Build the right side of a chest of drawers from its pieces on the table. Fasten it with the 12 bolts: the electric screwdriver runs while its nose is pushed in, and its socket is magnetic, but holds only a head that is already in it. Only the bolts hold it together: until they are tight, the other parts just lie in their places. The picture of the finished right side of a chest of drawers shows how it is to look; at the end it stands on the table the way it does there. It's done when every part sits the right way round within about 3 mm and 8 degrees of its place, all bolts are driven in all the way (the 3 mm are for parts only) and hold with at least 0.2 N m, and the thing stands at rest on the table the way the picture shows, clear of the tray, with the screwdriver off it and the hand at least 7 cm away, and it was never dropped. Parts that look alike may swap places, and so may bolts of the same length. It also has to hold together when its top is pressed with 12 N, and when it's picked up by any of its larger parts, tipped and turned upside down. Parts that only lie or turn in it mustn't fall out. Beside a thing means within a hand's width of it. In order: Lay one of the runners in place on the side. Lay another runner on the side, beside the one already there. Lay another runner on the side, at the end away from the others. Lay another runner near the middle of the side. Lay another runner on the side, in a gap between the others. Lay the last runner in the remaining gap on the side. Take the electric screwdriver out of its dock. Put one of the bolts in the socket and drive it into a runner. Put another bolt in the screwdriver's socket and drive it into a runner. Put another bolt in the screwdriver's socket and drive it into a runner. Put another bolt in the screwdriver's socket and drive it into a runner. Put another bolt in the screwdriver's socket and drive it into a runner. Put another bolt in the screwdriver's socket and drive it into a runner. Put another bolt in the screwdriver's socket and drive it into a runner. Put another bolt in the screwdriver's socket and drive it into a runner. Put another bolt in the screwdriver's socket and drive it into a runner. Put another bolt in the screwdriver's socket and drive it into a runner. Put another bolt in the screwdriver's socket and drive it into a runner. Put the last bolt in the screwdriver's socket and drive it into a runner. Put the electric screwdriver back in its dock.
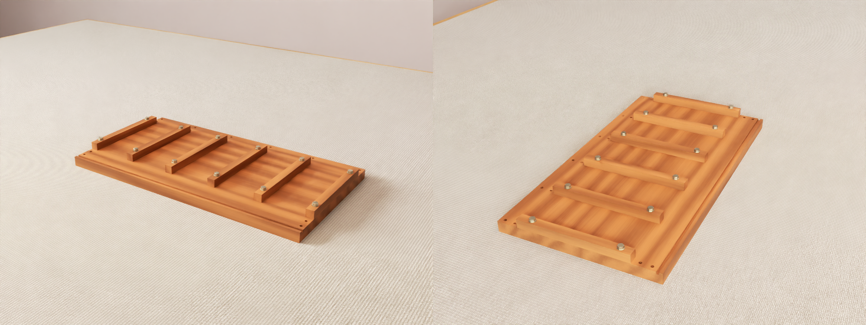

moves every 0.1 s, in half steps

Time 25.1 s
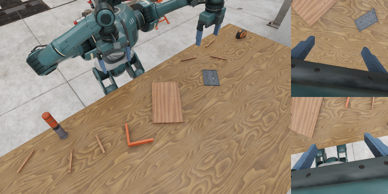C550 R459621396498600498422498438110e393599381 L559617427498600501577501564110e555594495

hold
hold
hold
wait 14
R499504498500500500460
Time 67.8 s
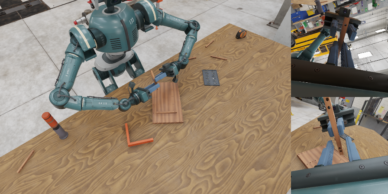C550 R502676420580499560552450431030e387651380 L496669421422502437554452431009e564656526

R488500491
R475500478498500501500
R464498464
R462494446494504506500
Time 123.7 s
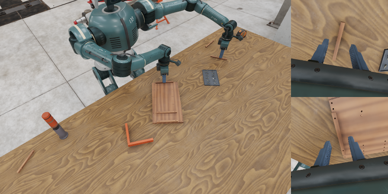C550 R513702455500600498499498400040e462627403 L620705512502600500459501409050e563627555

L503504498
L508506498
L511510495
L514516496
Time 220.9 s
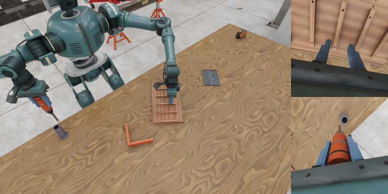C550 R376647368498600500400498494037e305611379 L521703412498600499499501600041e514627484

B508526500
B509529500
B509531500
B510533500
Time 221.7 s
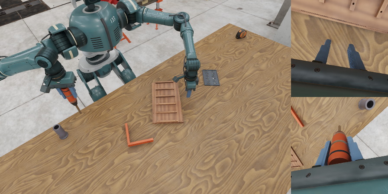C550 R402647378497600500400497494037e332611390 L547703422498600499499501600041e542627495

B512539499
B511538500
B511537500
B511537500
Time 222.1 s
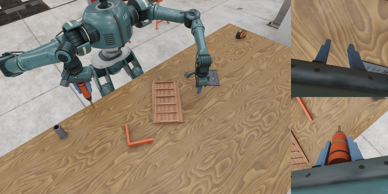C550 R420647386497600500400497494037e348611397 L565703429498600499499501600041e558627501

B511536500
B510534500
B509531500
B509529500
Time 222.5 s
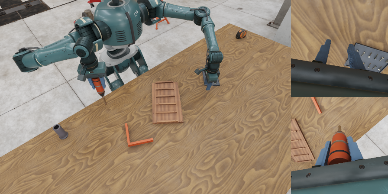C550 R434647391497600500400497494037e363611402 L579703435498600499499501600041e572627507

B508527500
B507524500
B506520500
B505517500
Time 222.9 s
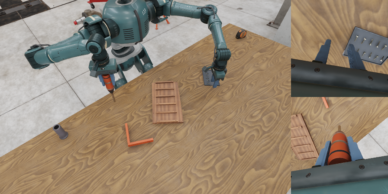C550 R445647396497600500400497494037e373611406 L590703439498600499499501600041e583627511

B504514500
B503510500
B502505500
hold
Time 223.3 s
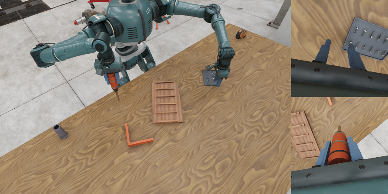C550 R449647397497600500400497494037e377611408 L594703441498600499499501600041e587627513

L500498500
hold
hold
hold
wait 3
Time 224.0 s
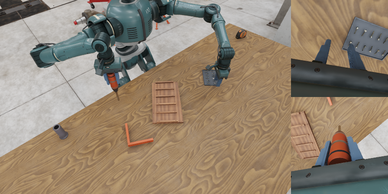C550 R449647397497600500400497494037e377611408 L594703441498600499499501600041e587626513

hold
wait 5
R509498504502500499500 L501494502
R523498507502500496500 L501484506500502500477
R544496515504500495500 L501472518500508500500
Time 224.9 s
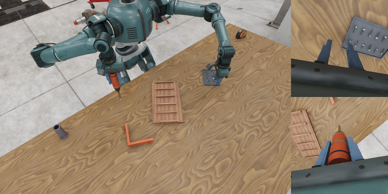C550 R452648398499600502400499494037e379611407 L594700442498600499500501600031e587626514

R565492526506500491500 L504462533500514500500
R584492533507500489500 L505456555500522500500
R596496538509500488500 L509454572500530500500
R600498542511500487500e566468474 L508468575501530502500
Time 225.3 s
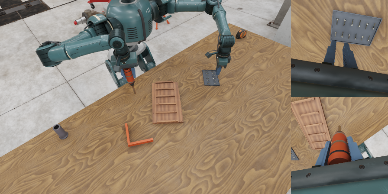C550 R471647406507599508400507494037e390605401 L595691454499600499518501598018e591621526

R602500545512500486500 L506484564501526502500
R603496543510500485500 L504502545501520502500
R606492539510500485500 L504518526500512500500
R605490534511500484500e578482485 L502524511
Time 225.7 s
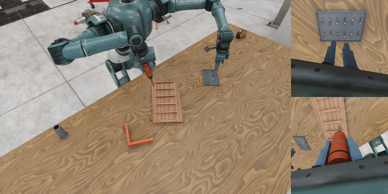C550 R493646415517597516402518495037e406600397 L596693463498600499530501595018e592621536

R604494537512500486500 L498518501
R601496539510500485500 L497510499
R599496540510502485500
R599494540510502485500e575496501 L500500500
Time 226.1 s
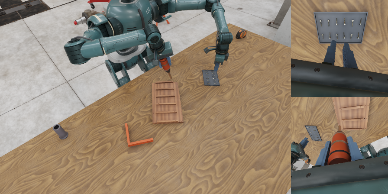C550 R515646424526594524404528497037e424599395 L596695463498600499530501595018e592622536

R596496538510500485500
R584502533509500488500
R569510528508500490500
R549518519505500492500
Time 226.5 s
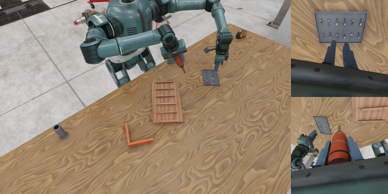C550 R532648431533590529406535499037e439600396 L596694463498600499530501595018e592622536

R529524513e525506503
R514522508
R508514505
hold
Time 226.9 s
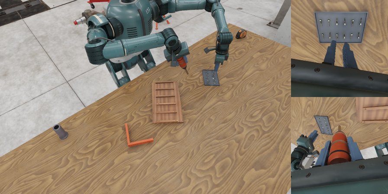C550 R535652433534589529407536499037e443601396 L596694463498600499530501595018e592622536

R500500500
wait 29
L500502500
L500504504500498500500
L502510508500496500500
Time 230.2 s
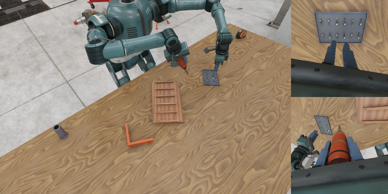C550 R535652433534589529407536499037e443602396 L596695463498600499530501595018e592622536

L507518515500492500500
L511526522500490500500
L513532525500486500500
L513536525500486500500
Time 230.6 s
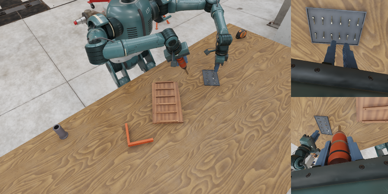C550 R535652433534589529407536499037e443602396 L598700467498600500522501597018e592624539

L514532522500488500500
L510526520500490500500
L506516513500492500500
L502508508
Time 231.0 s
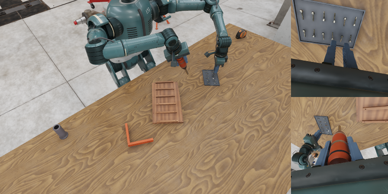C550 R535652433534589529407536499037e443602396 L600706471498600499515501599018e592626542

hold
hold
L500500500
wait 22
L500500500500500500493
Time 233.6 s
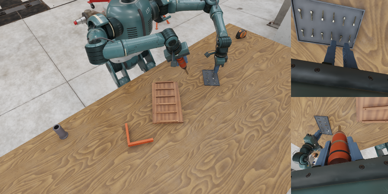C550 R535652433534589529407536499037e443602396 L600706472498600499514501599016e592626542

L500504500
L498508501
L498514501
L500520500
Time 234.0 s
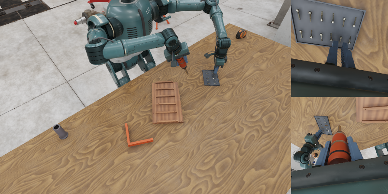C550 R535652433534589529407536499037e443602396 L600709472498600500514501599011e592627542

L501520502
L501516502
L500514500
L497512499
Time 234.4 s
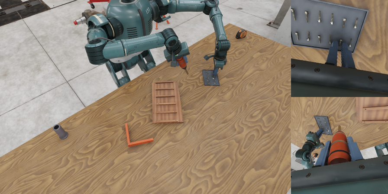C550 R535652433534589529407536499037e443602396 L600712472498600500514501599011e592628541

L497508499
L500504500
L500502500
hold
L500502500500500500490
hold
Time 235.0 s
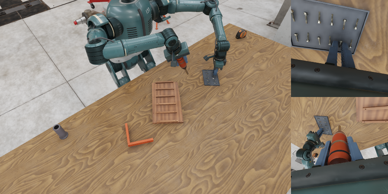C550 R535652433534589529407536499037e443602396 L600713472498600499514501599009e592629541

hold
hold
hold
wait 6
L499496503
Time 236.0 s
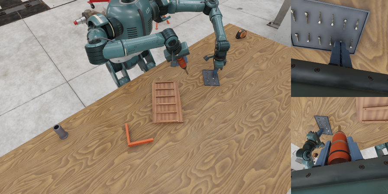C550 R535652433534589529407536499037e443602396 L600713471498600499514501599002e592629541

L499488503
L495472496499496503500
L489460490496494505500
L473458486491488512500
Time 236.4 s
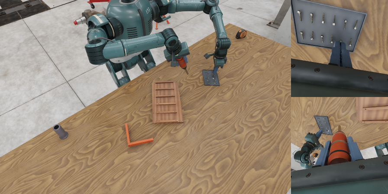C550 R535652433534589529407536499037e443602396 L599708471496600498512502599002e592627542

L456460482486480520500e500486516
L439468474484472528500
L428476466482466536500
L425482461483464541500
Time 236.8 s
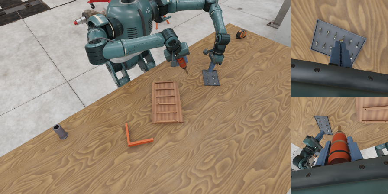C550 R535652433534589529407536499037e443602396 L588701466481597487494513599002e592626545

L426482459484464543500
L425482457485464544500
L423484458486466546500
L421484459490468548500
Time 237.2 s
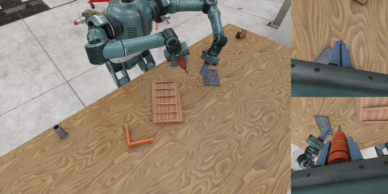C550 R535652433534589529407536499037e443602396 L569697456455582465459516590002e591630547

L423482462491472547500
L429482464492476545500e497520495
L442486470494480541500
L458490477497484530500
